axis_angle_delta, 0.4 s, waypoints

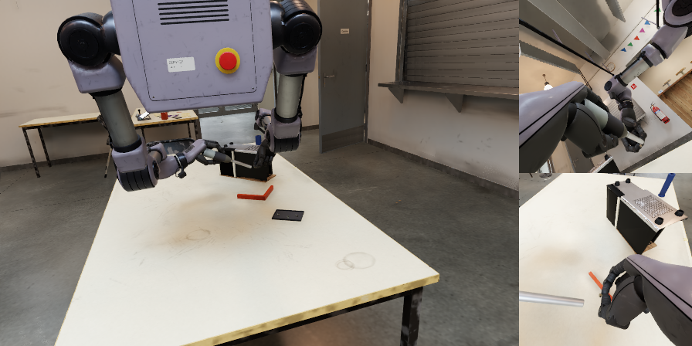R 554 -177 150, -39 43 -81, 91 4 -42, 0, tips 16 40 108, 21 52 109, 5 44 65, -12 42 58, -28 39 53. L 504 -28 244, 32 -85 -43, -9 42 -90, 23, tips 15 -20 124, 22 -61 125, 5 -55 124, -12 -43 55, -28 -40 50. Base. Camera -757 -3 591, 94 -13 -33, -16 -98 -7

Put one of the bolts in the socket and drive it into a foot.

right position: -0.2 0.2 0.1; rotation: 0.30 -0.78 -0.55 8.5; thumb: 0.1 0.1 -0.1; index: 0.0 -0.4 -0.2; middle: 0.0 0.0 0.0; ring: 0.0 0.0 0.0; little: 0.0 0.0 0.1
left position: 0.0 0.0 0.1; gripper: 0.8; thumb: 0.6 -3.9 -1.5; index: -0.2 2.8 -1.5; middle: 0.0 0.6 -0.3; ring: 0.0 0.0 0.0; little: 0.0 0.1 0.1
base: 0.0 0.0 0.0
